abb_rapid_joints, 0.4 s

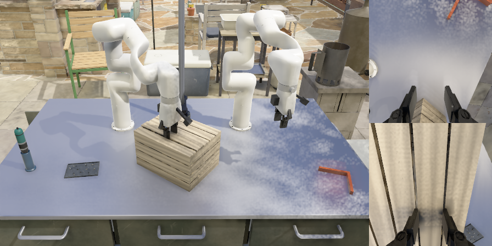R joints -8 2 45 118 -2 62 166, 435 -47 214, -1 -1 -100, 79 -61 0, 41. L joints 1 -24 -15 136 -7 67 -91, 401 431 249, 0 0 -100, 98 17 0, 50. Camera 1581 5 976, -85 1 -53, 1 100 0
T_ROB_R: MoveAbsJ [-7.6,1.9,45.1,117.5,-1.6,61.9,165.7], vmax, fine, tool0;
T_ROB_R: g_MoveTo 41.5;
T_ROB_L: MoveAbsJ [0.8,-23.9,-15.2,135.9,-6.5,67.4,-90.6], vmax, fine, tool0;
T_ROB_L: g_MoveTo 50.4;

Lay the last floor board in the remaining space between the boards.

T_ROB_R: MoveAbsJ [-7.5,2.0,45.1,117.8,-1.7,61.5,165.8], vmax, fine, tool0;
T_ROB_R: g_MoveTo 51.6;
